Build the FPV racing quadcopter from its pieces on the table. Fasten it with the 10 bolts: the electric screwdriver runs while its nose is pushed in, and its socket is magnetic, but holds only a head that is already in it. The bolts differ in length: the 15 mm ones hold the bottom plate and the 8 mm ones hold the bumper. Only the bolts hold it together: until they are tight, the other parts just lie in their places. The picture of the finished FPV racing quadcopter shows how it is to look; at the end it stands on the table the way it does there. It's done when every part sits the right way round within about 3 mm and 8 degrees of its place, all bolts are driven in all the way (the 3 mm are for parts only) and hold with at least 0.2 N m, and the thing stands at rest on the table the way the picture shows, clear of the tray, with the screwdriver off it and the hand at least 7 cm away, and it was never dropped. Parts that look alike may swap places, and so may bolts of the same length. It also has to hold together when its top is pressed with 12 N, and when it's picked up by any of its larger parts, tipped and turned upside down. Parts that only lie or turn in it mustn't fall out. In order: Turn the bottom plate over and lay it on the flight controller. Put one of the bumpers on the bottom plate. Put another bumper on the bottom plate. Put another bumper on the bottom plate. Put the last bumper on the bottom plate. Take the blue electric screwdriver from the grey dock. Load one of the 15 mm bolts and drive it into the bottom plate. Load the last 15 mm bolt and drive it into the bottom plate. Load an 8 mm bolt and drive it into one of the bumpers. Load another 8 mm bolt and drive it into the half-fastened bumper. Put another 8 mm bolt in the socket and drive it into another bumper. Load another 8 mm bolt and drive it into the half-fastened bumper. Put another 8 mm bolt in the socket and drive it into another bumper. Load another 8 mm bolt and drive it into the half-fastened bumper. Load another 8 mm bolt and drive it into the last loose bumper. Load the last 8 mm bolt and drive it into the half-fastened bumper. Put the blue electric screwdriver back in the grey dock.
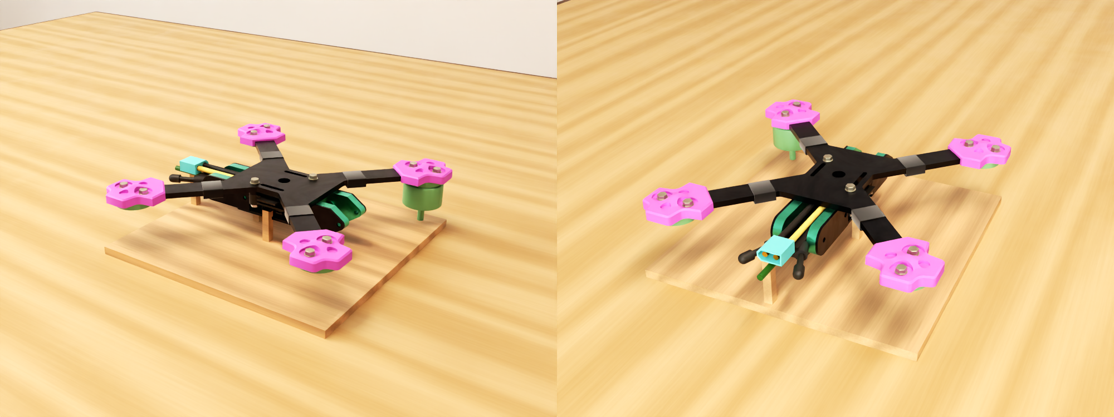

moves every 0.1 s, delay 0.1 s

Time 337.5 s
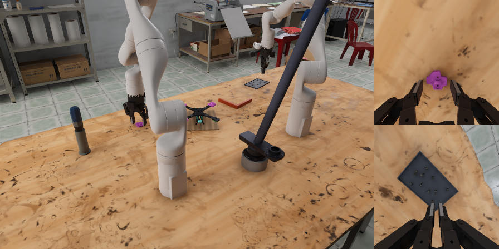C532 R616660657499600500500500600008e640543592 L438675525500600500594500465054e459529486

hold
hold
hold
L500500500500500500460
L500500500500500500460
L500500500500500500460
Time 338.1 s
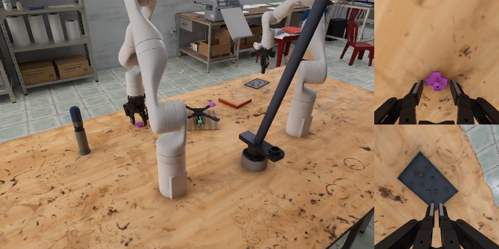C532 R616660657499600500500500600008e640543592 L438676525500600500594500465052e459530487

L500500500500500500460
L500501500500500500490
L500501500500500500490
L500501500500500500490
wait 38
L500499500
L500497500
L501492500
L502486500
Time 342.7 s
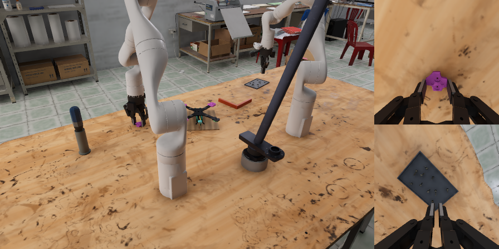C532 R616660657499600500500500600008e640543592 L438675525500600500594500465040e459530486

L506480500501499501500
L511475500501498501500
L519472498501497502500
L525470497502496503500
L532472497503495503500
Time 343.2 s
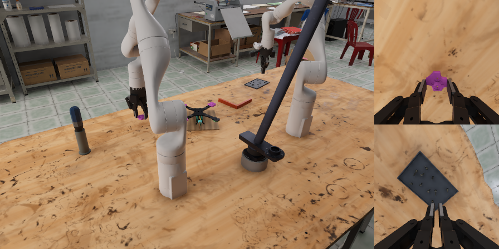C532 R616660657499600500500500600008e640543592 L443664524499600501595502468040e466522479

L538477496503495503500
L542485495503495504500
L543490496503495504500
L544495496503495504500
L547499496504495503500
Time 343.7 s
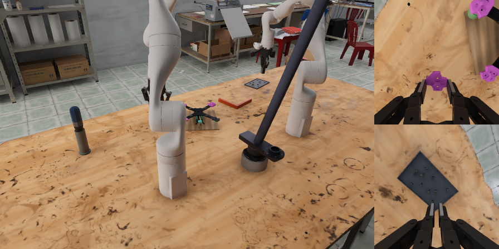C532 R616660657499600500500500600008e640543592 L463653522492599507597509477040e484514468

L548502495504495503500
L547501494504494503500
L546499494504495504500
L547499495504495504500
L547500496504495503500
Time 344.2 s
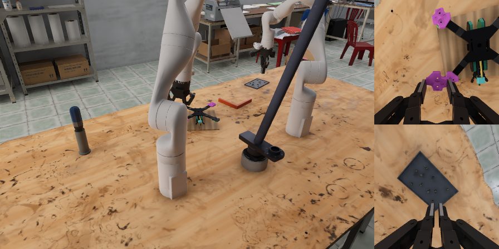C532 R616660657499600500500500600008e640543592 L488653520485598513598516488040e502513461

L546500496504495503500e541506484
L546499497504495503500
L548500497504495503500
L547502496504495503500
L542505496504496503500
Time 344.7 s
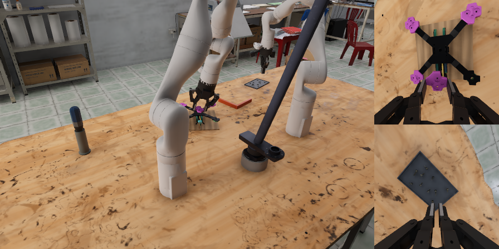C532 R616660657499600500500500600008e640543592 L513653518478596518598522499040e523516453

L535506496504496502500
L526508496503497501500
L519508497
L509509498
L505508500501500500500
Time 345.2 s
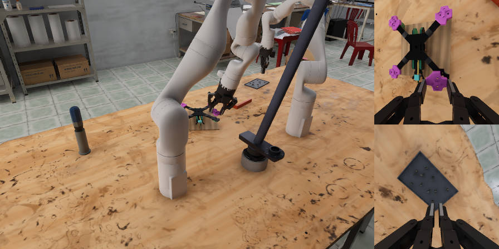C532 R616660657499600500500500600008e640543592 L530656517473594522596526507040e538522448

L501507500
L500503500
L499501500
hold
hold
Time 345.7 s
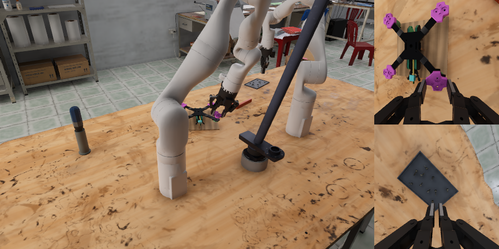C532 R616660657499600500500500600008e640543592 L531659516473594523596526507040e540523449

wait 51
L500502500
L500504500
L500505499500499501500
L500505499
L501506500
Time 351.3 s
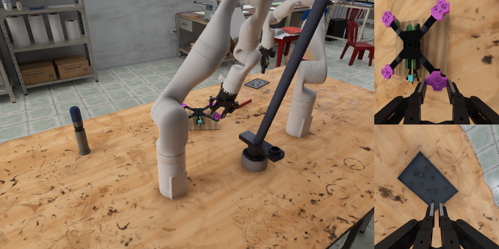C532 R616660657499600500500500600008e640543592 L531660516473593523596526508040e541524449

L500506500
L500505500
L500504500
L499503501
L498502501
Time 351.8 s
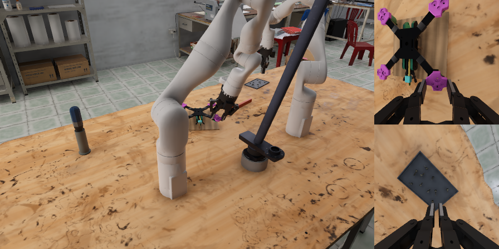C532 R616660657499600500500500600008e640543592 L531663516472593523596526508040e543526450

L498501502
hold
L499499502
hold
L499500502
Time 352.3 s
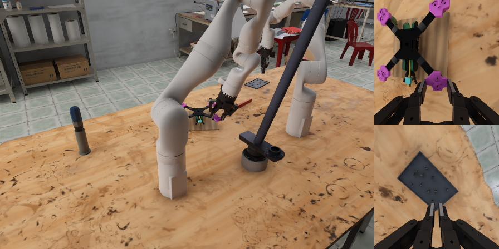C532 R616660657499600500500500600008e640543592 L530663517472593523596526508040e543526451

hold
hold
L498500501499500499500
L498500501498500497500
L497501502496499495500
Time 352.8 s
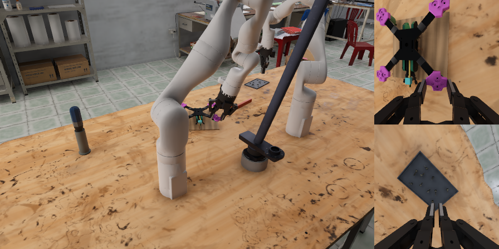C532 R616660657499600500500500600008e640543592 L530663517474594522596525507040e542526452

L498502501494499494500
L498501501493500493500
L498502502493500492500
L498502502493500493500
L498501501494500494500
